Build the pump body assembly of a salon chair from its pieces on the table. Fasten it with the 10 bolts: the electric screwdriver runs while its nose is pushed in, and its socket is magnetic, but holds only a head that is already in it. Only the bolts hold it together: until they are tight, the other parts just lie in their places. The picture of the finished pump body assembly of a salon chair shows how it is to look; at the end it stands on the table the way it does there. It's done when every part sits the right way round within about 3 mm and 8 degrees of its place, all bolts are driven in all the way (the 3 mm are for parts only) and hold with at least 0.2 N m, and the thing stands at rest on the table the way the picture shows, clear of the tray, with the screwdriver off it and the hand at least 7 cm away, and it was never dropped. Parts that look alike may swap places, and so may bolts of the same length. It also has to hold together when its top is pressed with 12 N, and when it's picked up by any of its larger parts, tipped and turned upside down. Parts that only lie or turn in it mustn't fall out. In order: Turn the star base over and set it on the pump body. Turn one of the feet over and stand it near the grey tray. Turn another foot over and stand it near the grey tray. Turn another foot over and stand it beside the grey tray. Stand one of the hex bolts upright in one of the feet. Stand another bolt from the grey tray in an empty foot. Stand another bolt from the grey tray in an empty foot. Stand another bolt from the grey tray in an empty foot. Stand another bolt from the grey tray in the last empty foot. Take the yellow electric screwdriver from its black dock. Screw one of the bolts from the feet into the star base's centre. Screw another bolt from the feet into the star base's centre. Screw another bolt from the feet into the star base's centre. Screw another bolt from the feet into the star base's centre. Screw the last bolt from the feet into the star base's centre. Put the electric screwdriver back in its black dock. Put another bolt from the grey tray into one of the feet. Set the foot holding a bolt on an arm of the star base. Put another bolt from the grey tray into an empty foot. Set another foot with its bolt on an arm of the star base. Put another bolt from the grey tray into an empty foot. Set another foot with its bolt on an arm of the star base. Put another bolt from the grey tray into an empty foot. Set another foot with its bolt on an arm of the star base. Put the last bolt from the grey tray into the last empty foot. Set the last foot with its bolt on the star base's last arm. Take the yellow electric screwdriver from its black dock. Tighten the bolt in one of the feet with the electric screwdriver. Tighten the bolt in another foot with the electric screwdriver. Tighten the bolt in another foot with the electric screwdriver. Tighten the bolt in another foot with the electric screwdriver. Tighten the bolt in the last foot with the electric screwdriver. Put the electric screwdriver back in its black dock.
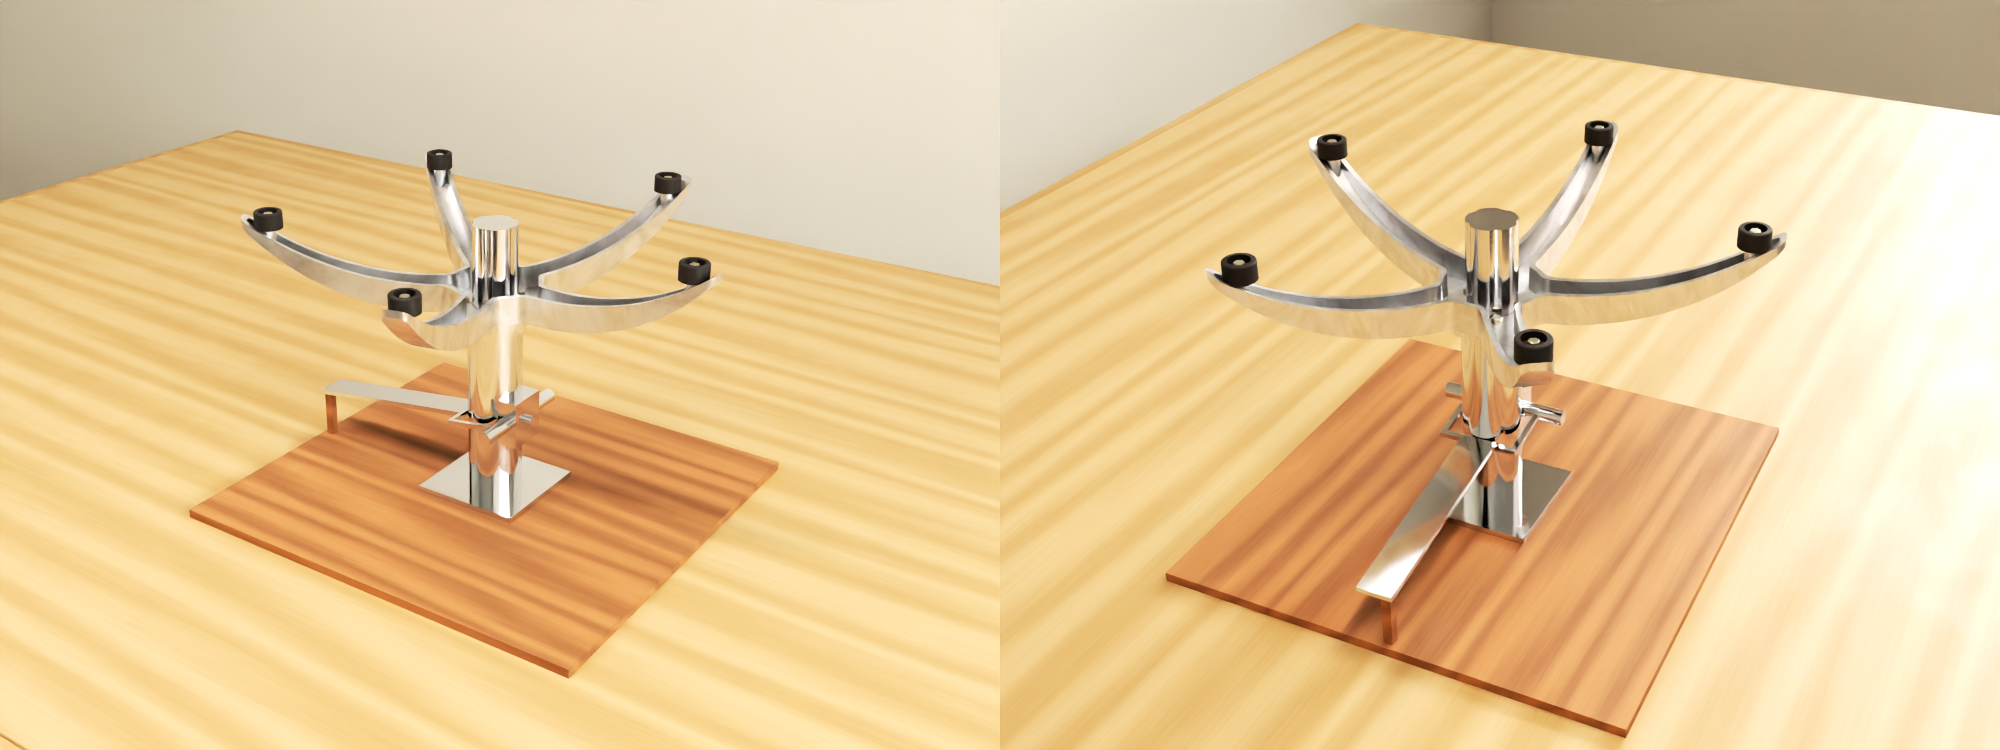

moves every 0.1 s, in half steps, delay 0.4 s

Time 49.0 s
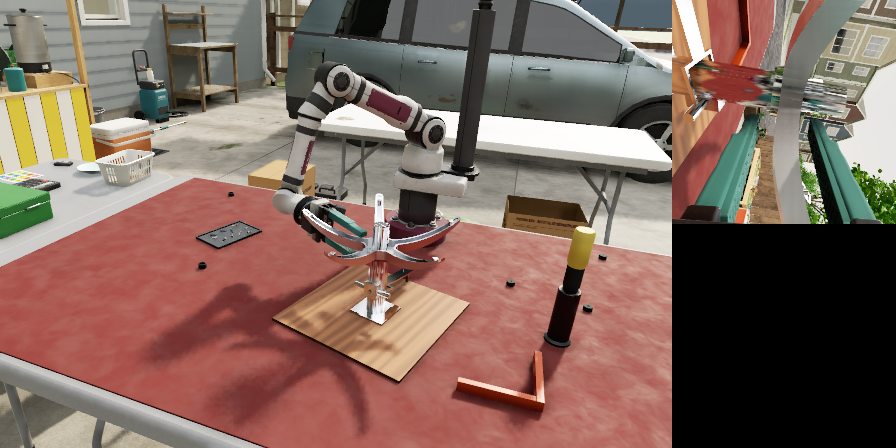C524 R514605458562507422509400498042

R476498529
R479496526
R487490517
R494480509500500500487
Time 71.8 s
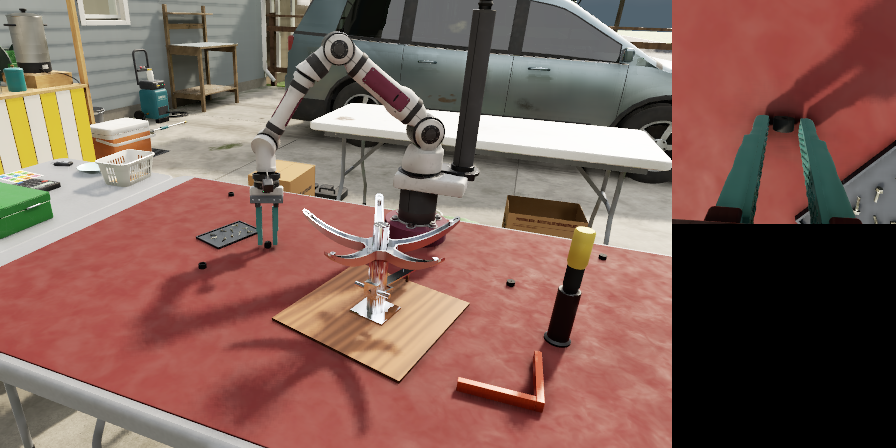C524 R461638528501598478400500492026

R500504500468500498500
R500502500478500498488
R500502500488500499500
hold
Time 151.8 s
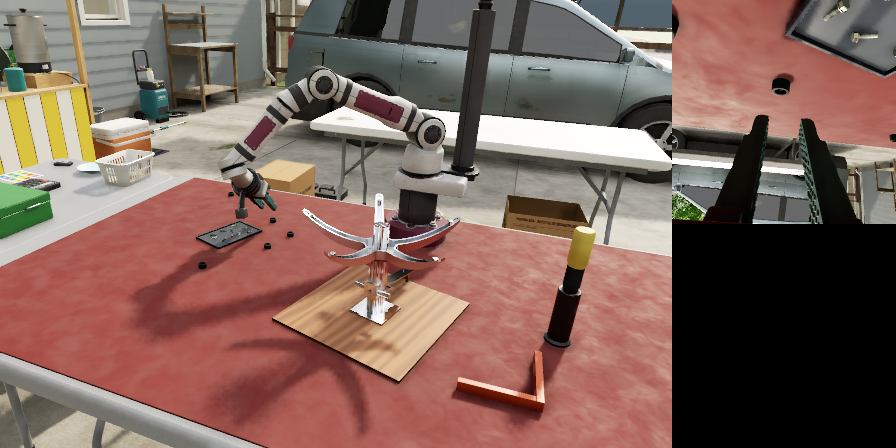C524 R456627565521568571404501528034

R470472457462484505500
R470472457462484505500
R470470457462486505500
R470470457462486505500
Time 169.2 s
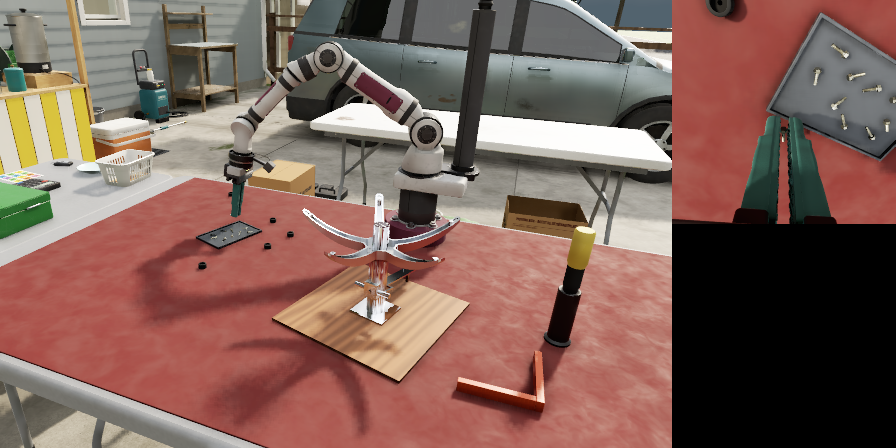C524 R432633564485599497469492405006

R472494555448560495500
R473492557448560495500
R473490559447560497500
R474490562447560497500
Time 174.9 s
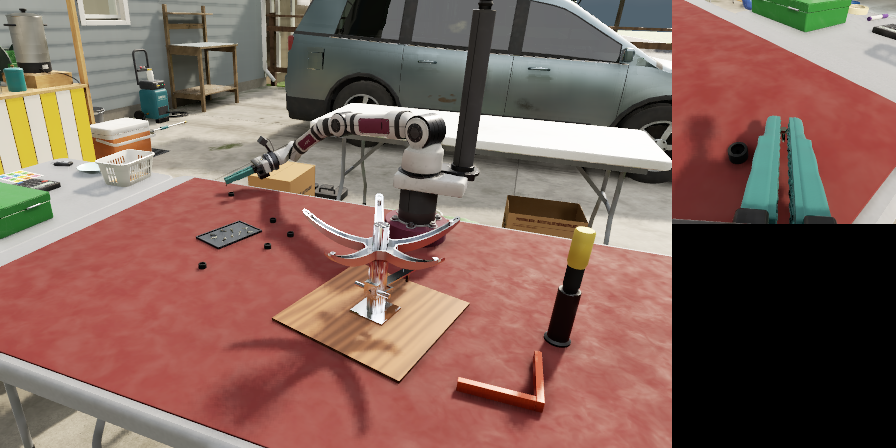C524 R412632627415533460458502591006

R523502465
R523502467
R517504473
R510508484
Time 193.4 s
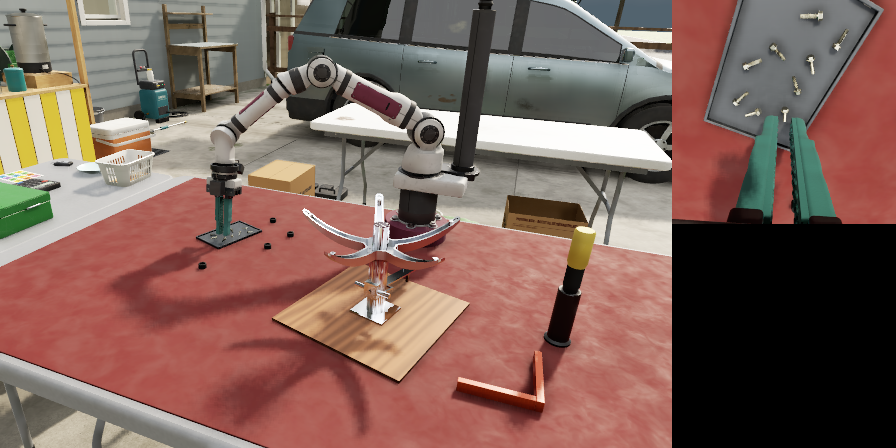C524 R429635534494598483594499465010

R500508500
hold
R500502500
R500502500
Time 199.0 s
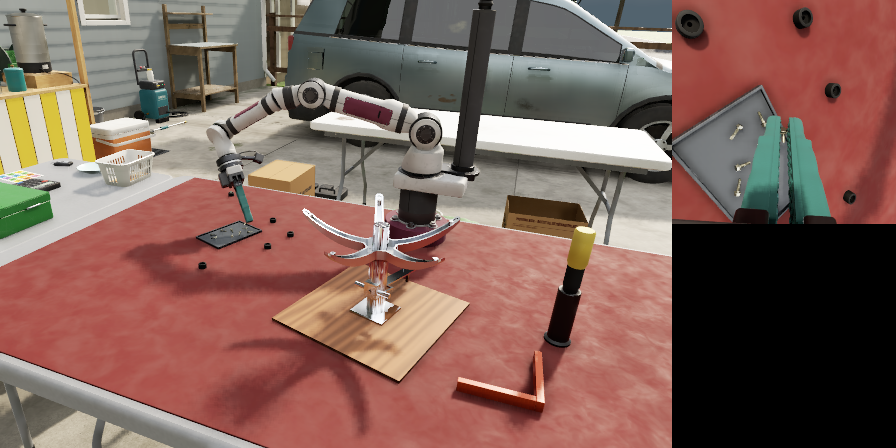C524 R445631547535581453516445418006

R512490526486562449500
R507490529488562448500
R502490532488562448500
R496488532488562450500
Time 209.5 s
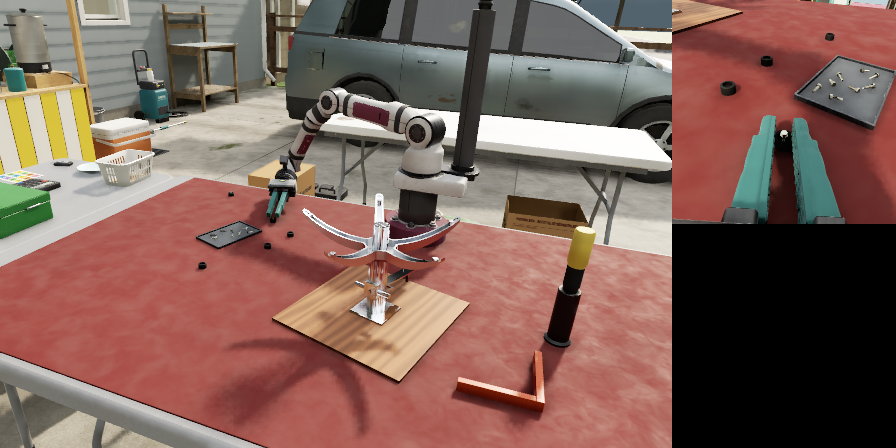C524 R459635567487533407401504516014

R476488480513482514500
R473494477516476518507
R474498479518474519500
R478500482520474519500
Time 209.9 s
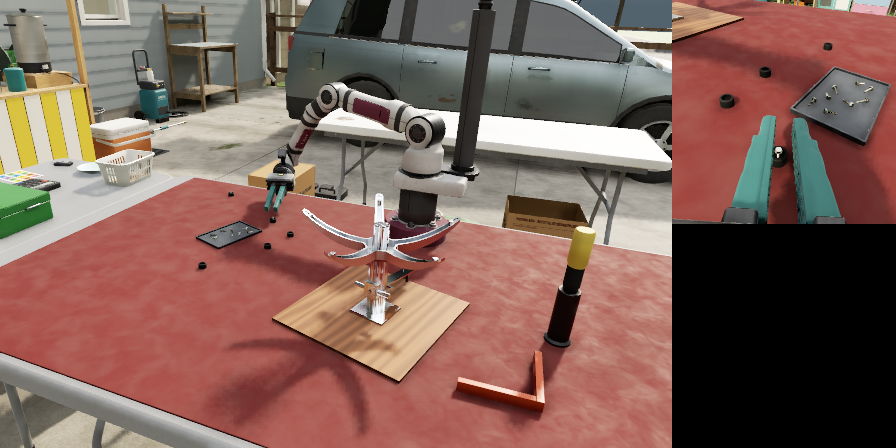C524 R458630566488534407401503514014

R480502482521474522500
R480502482521474522500
R478500482519472521500
R478500482519472521500
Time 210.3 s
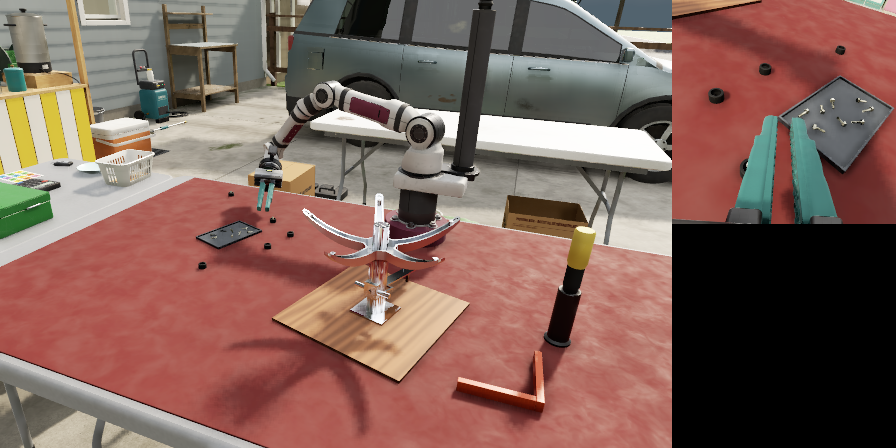C524 R452629562499544410401490496011

R479502484519472521500
R479502484521472522500
R480500482521472522500
R480500482519474521500
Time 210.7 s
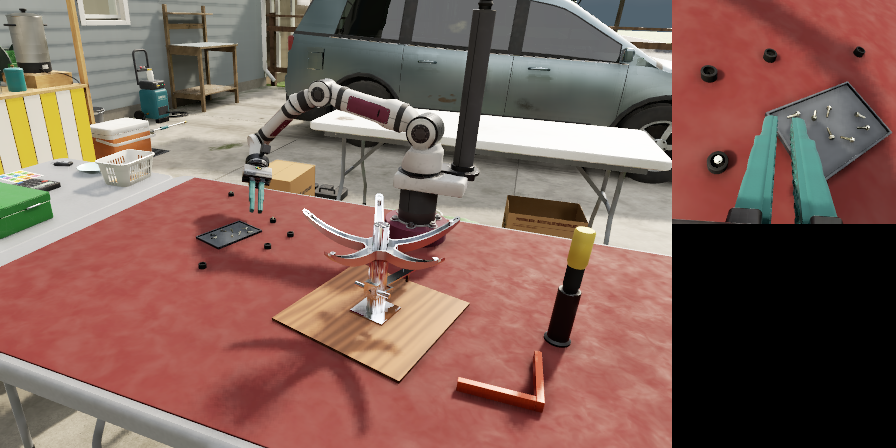C524 R448629559509557419406477474011

R480500482519474521500
R480500482519472521500
R477498484521472522500
R479500484521472522500
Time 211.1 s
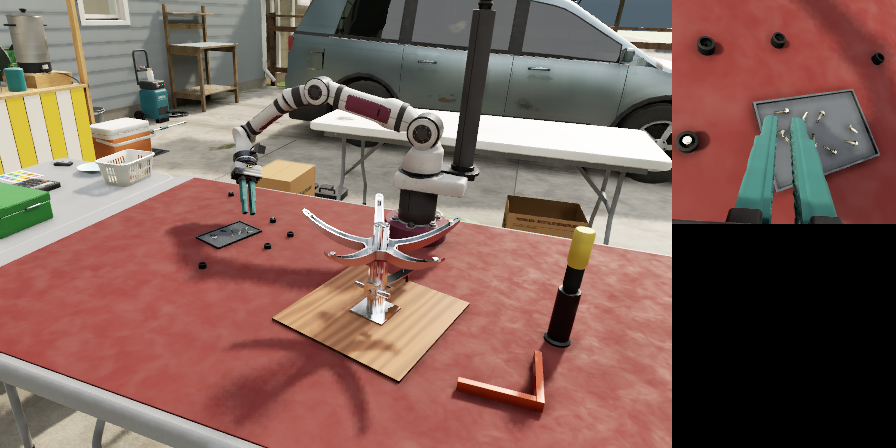C524 R443630555514570430418469452011

R480500482521472522500
R480498482520472519500
R478498482520472519500
R478498482519474521500
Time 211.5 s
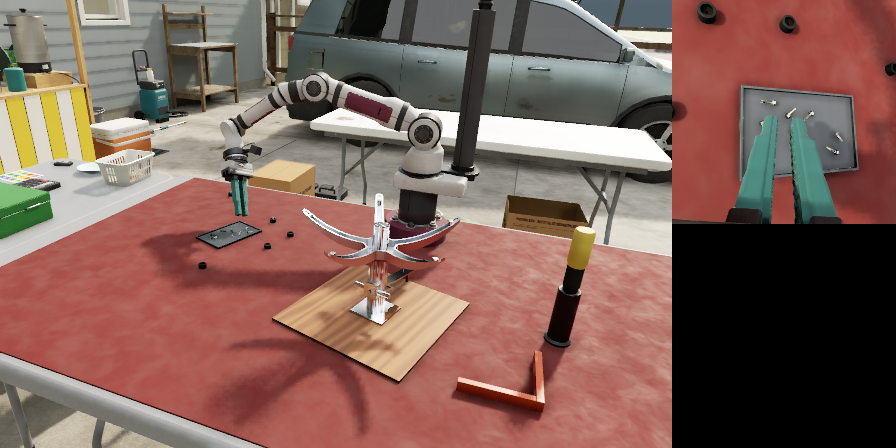C524 R439630553515580442432466435011

R480500482521474522500
R480500482521472522500
R480498482521472522500
R480496482519472521500
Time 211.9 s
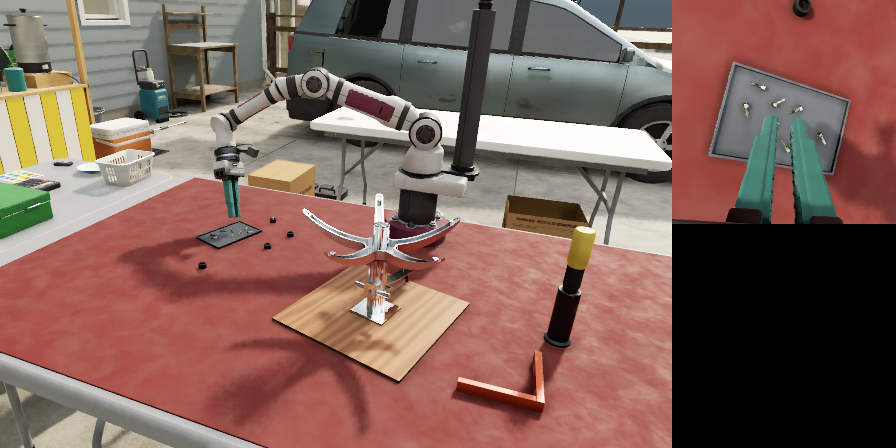C524 R435629549513590457452468418011

R479498484519472521500
R477498484519472521500
R478500482521472522500
R476500480521472522500
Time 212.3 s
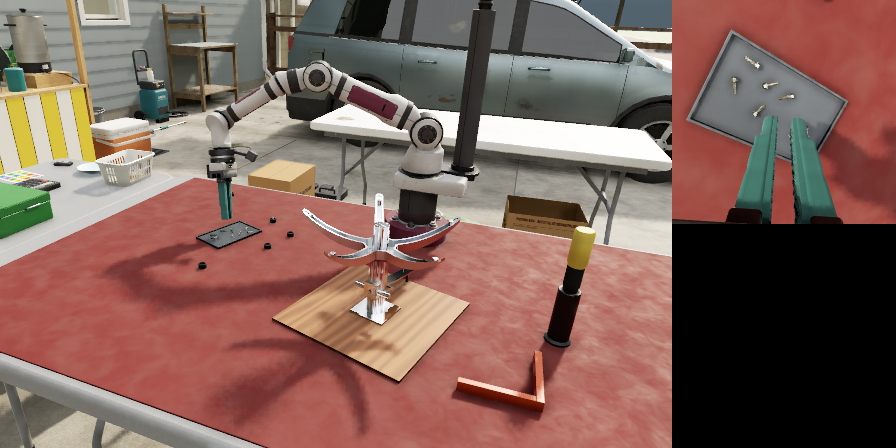C524 R430629545504597475477477406011

R475500477520474519500
R475506477515480516500
R476516482510486511500
R483526487504492507500
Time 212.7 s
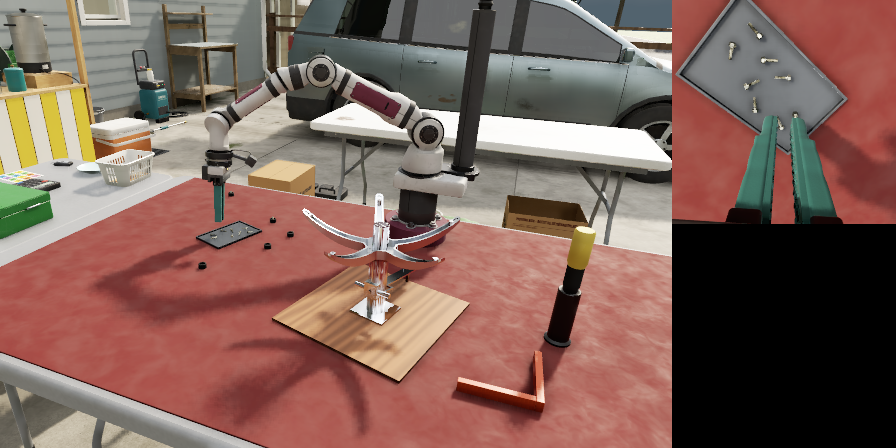C524 R425629541493599489499489401011

R493528494
R499522498
hold
hold
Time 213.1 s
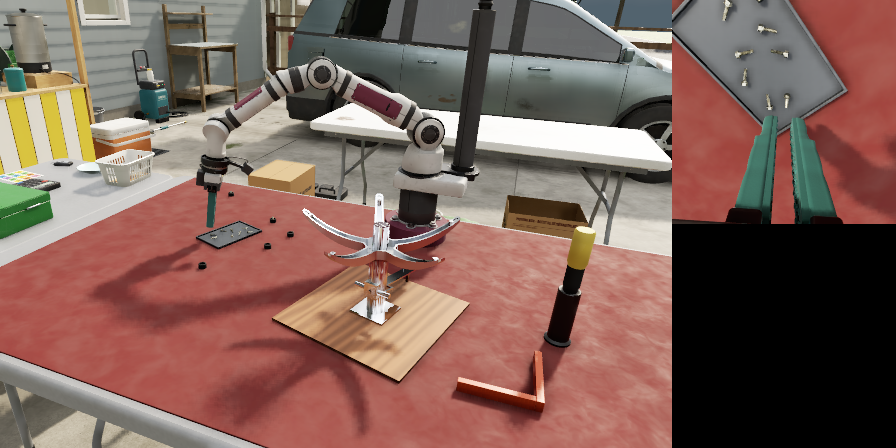C524 R420631537485599497513499401011

hold
hold
hold
hold
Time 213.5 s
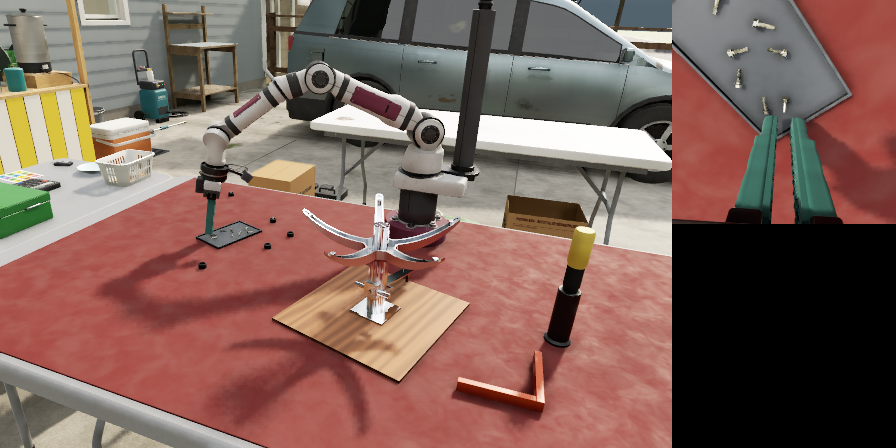C524 R419634537483599497514499401011

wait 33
R506502501
R514504503
R520508503
R524512504
R520514503
R512514501
R504514499
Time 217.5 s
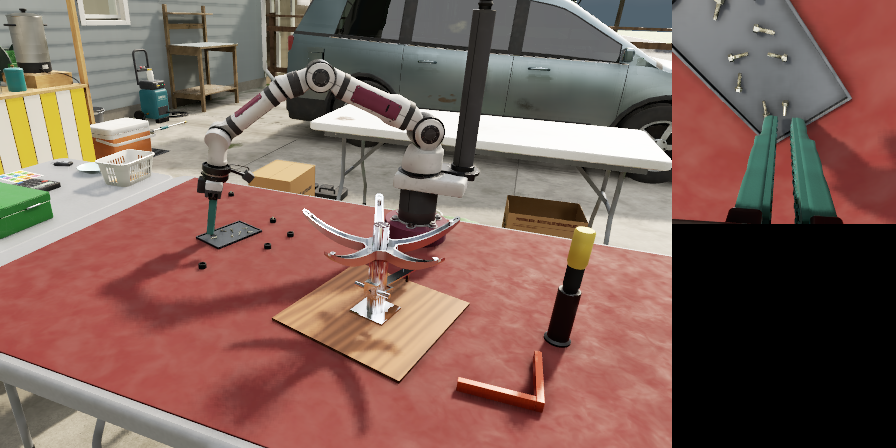C524 R420635537483599497514499401011

R500512500
R500508500
R500506500
R500504500
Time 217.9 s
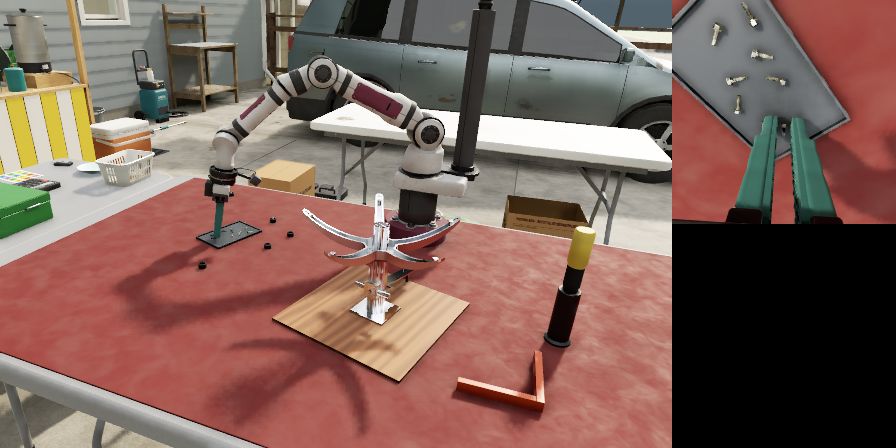C524 R425637538483598497514499401011

hold
hold
R500504500500500500489
hold
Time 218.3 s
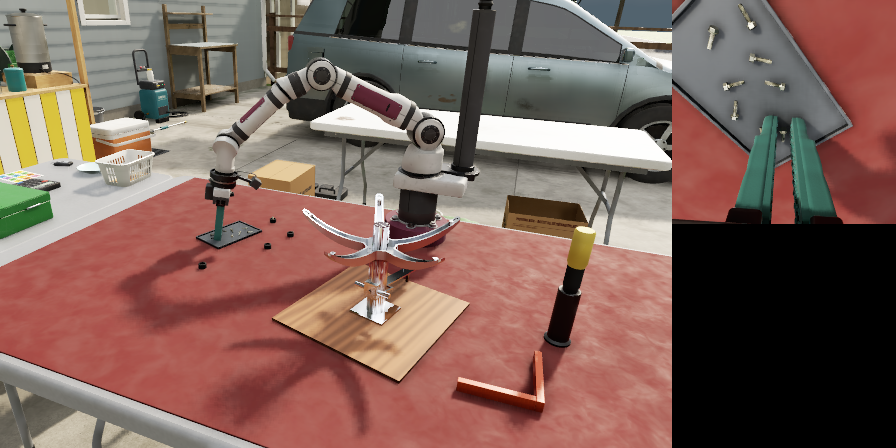C524 R425639538483599497513499401011

hold
hold
hold
hold
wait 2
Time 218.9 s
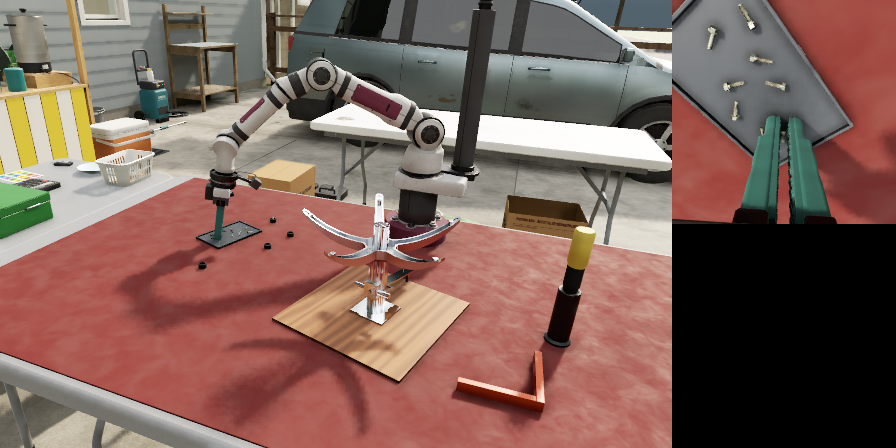C524 R425639538483599497513499401006

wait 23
R500500500
R500492500
R500480498
R506472493499504498500
R510470486494508492500
R514478477489516487500
R517486473484522482500
R515494473481526479500
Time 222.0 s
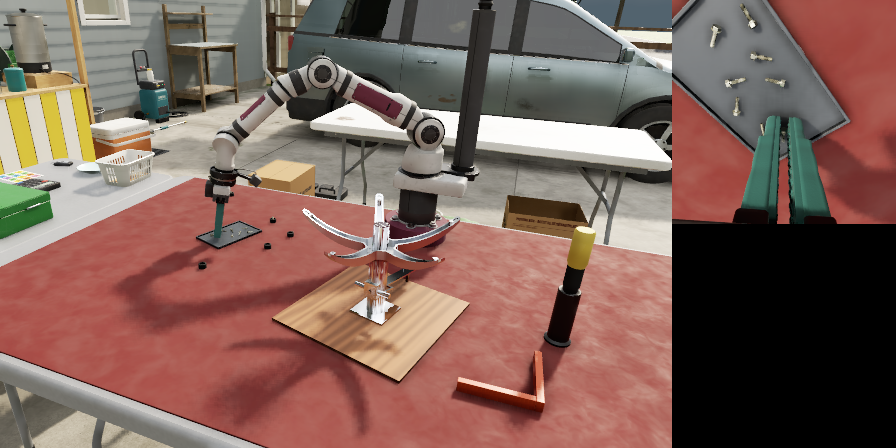C524 R425637538483599497513499401006

R513496474479526478500
R510496476478526480500
R506496477478528480500
R504496476478528480500
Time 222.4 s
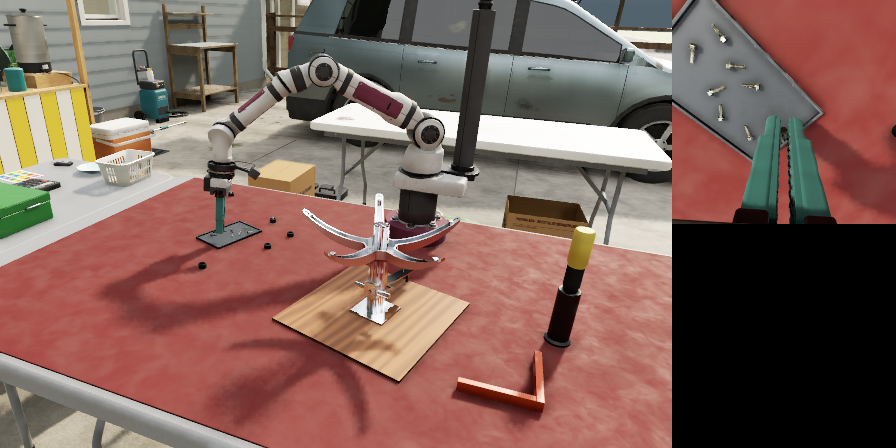C524 R427633534491599492503492400006

R502496474478528480500
R502496476480526481500
R500496475481526479500
R498494475479526478500
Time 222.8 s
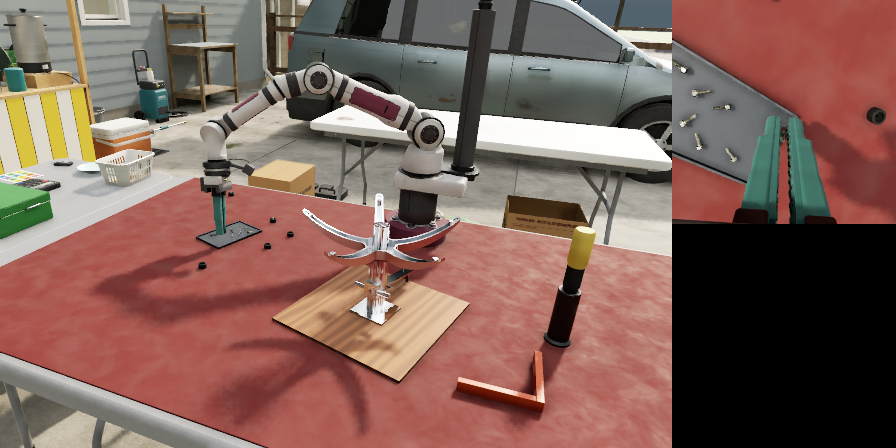C524 R430632528504597476478477405006

R496494476478528480500
R493494478478528480500
R491494477478528480500
R491494477480526481500
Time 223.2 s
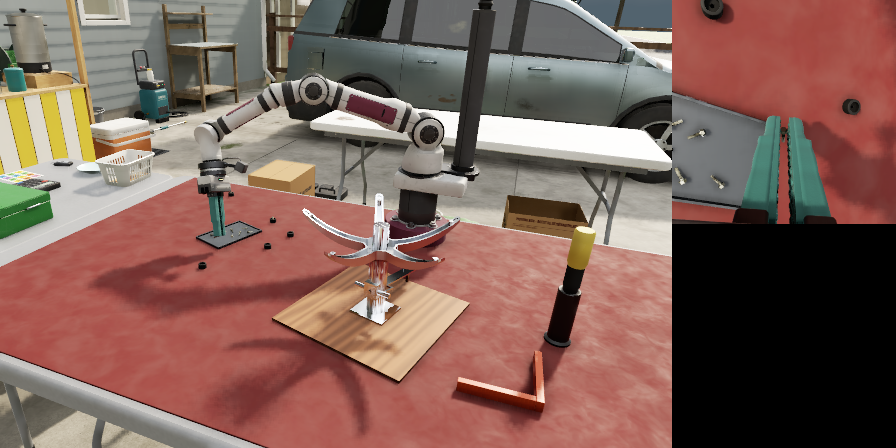C524 R430631522512591461457469415006

R489494477480528481500
R489494479478528480500
R487496478478528480500
R486494480478526480500
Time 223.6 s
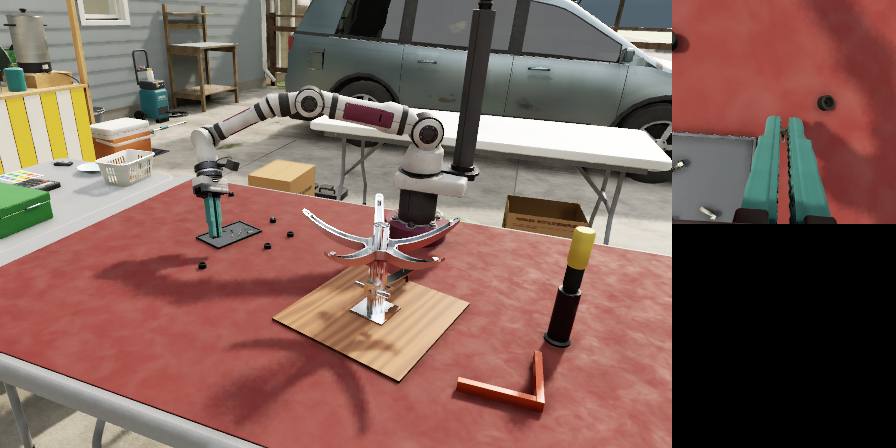C524 R430630518515584447439466428006

R486494480478526480500
R484494482480528481500
R484496482480528481500
R484494483480528481500
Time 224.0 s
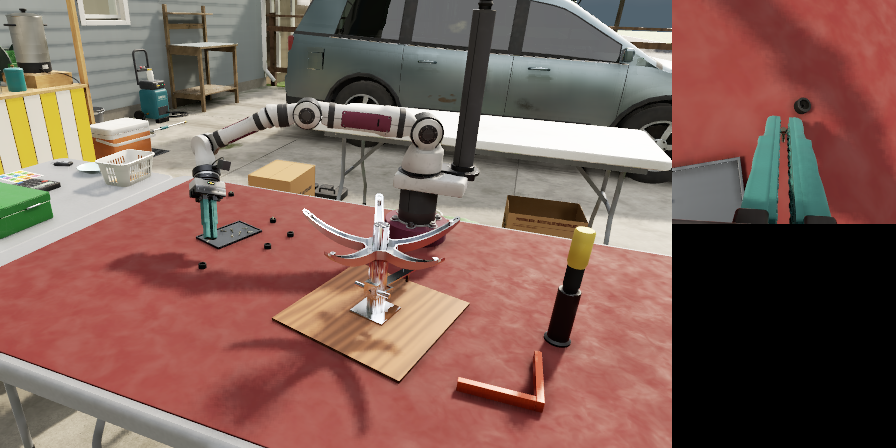C524 R427629513515571432420468449006

R484494483478528480500
R482496483478528480500
R482496483479528478500
R482498483481528479500
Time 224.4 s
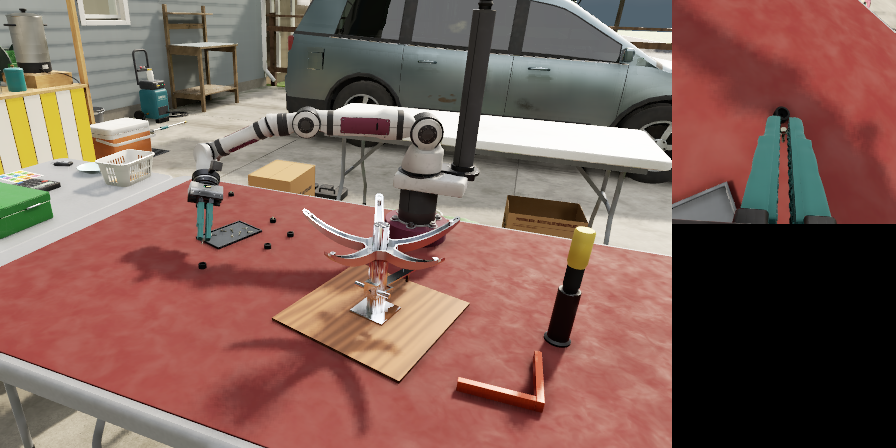C524 R425628509510559420408475470006

R481498485480526481500
R480498482480526481500
R478502480482524483500
R480514481487518486500
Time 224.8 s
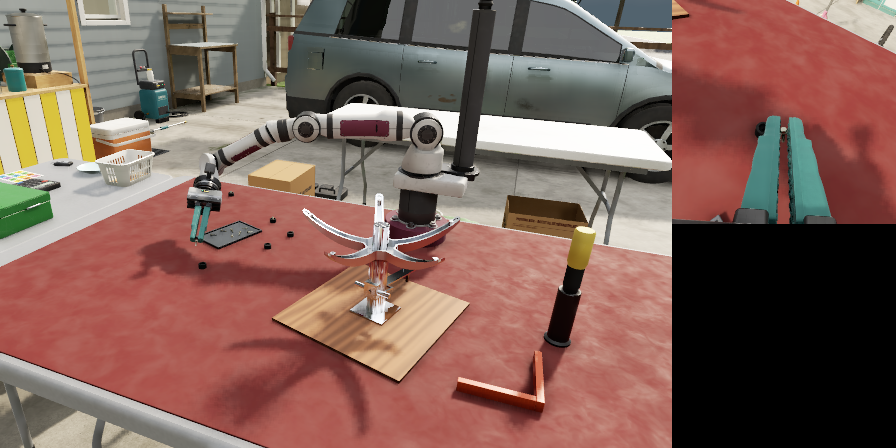C524 R421626505501546411401487492006

R484522483492512492500
R490526489
R497524497
R500514500
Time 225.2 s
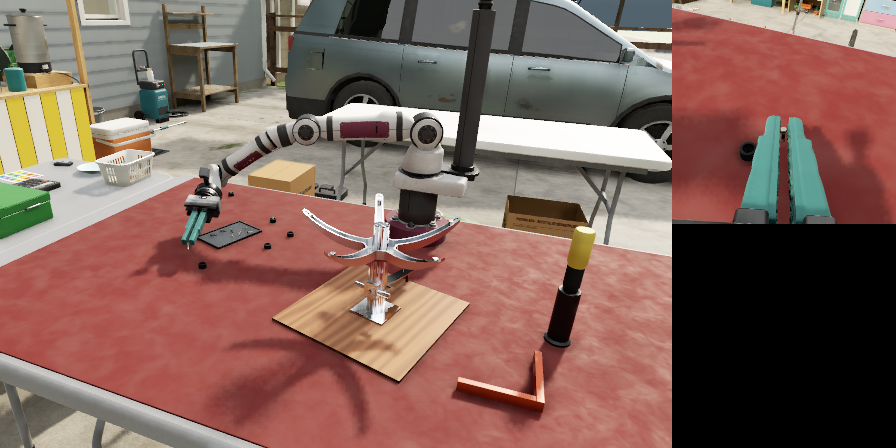C524 R417627501491534406400500509006

R500506502
hold
hold
hold
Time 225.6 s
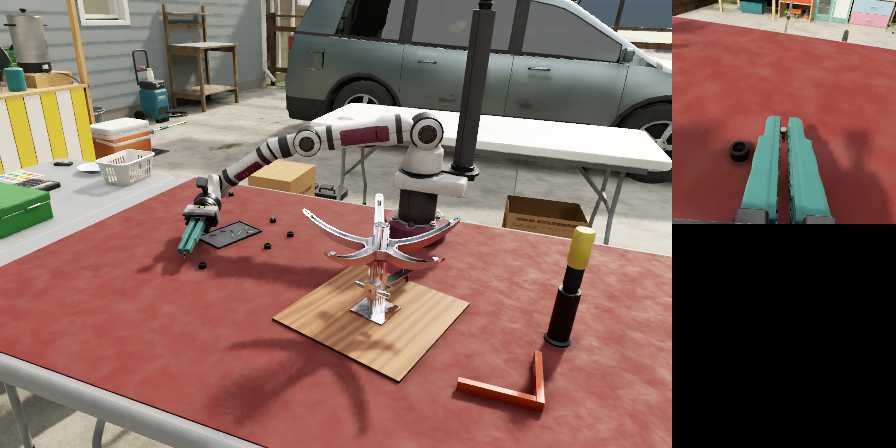C524 R416631499489532406401503513006

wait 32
R504500499
R515500498
R527500499
R537502499
R540502498
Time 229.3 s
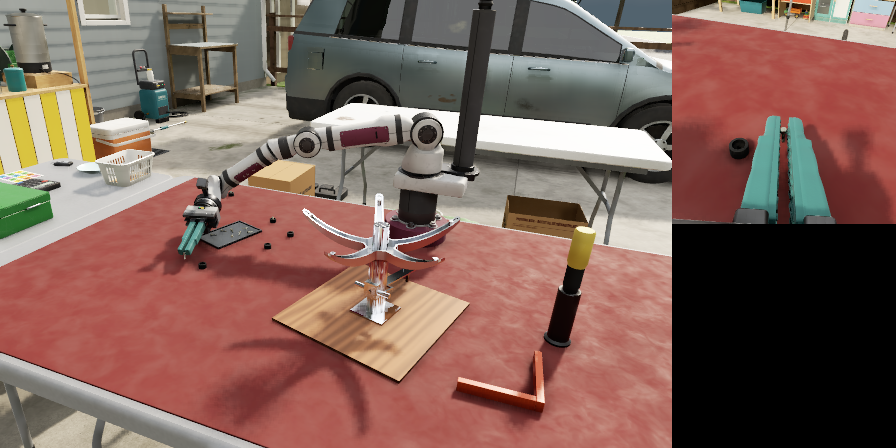C524 R416632499488532406401502513006

R536502497
R525504498
R513506499
R504508499
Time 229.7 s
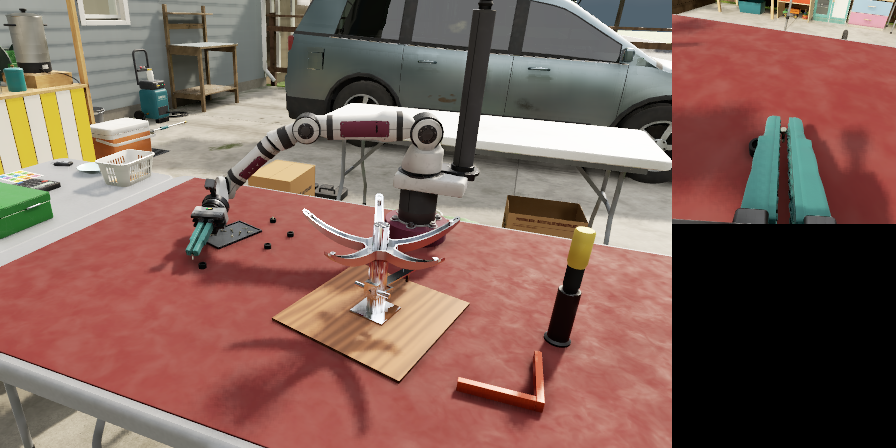C524 R421632499487532406401502514006

R502508500
R500508500
hold
R500504498
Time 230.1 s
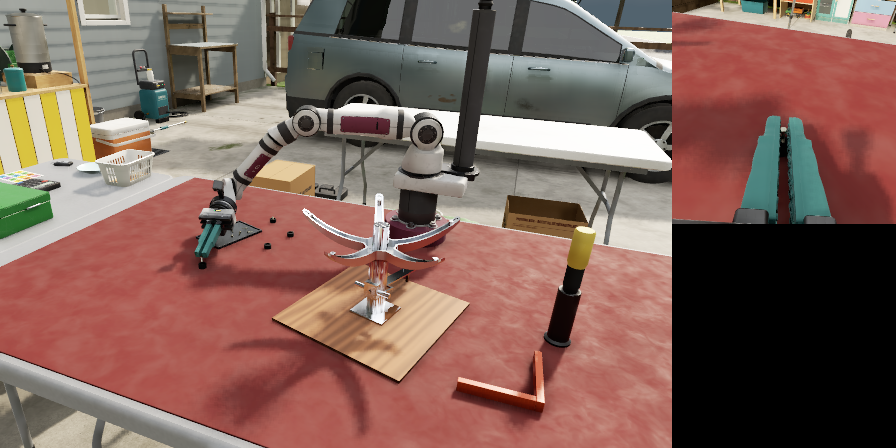C524 R426633499488532406401502513006

hold
R501504496
hold
R500502498
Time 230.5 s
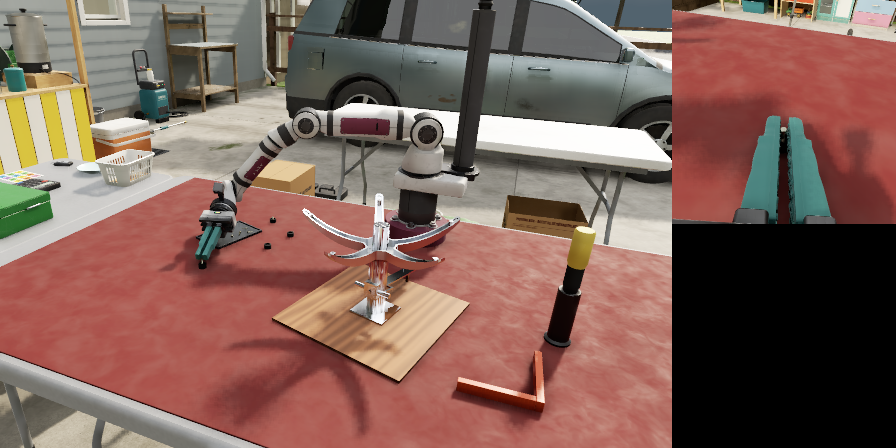C524 R426634499488532406401503513006

R500502498
hold
R500502500
hold
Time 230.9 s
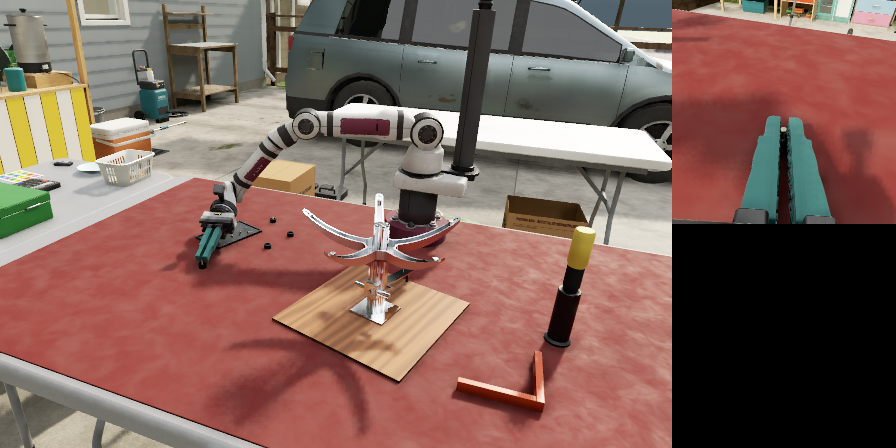C524 R426635498488532406401503513006

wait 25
R500502500
R500504500500500500514
R500502500500500500507
hold
hold
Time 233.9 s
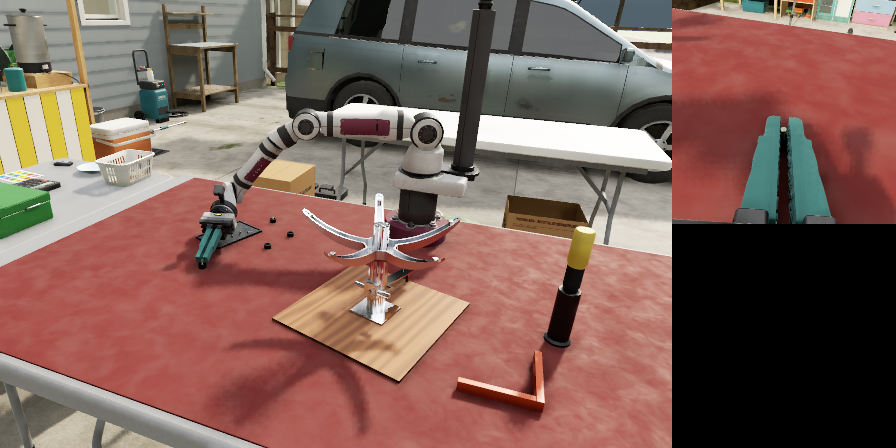C524 R426635498488532406401502513006

hold
hold
hold
R500496500
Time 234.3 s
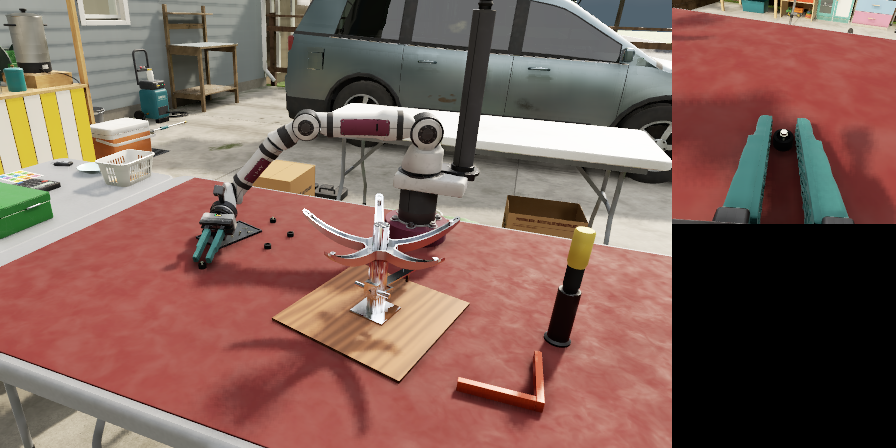C524 R426636498488532406401502513015

R500492500
R500484500
R500476502
R502472509502500500500
